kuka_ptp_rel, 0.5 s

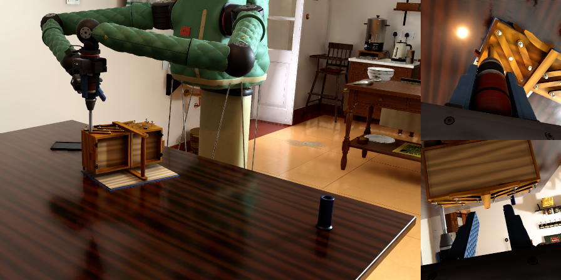R joints 79 53 -99 117 -71 27 139, 673 -46 238, 8 83 -56, -99 10 0, 33. L joints 76 33 -74 93 79 -98 148, 839 105 298, 0 -1 -100, -100 0 0, 35. Torso joints 758. Camera 1955 1449 631, -78 -57 -27, -60 80 5

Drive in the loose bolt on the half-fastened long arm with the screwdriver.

L: GRIP(25.4)
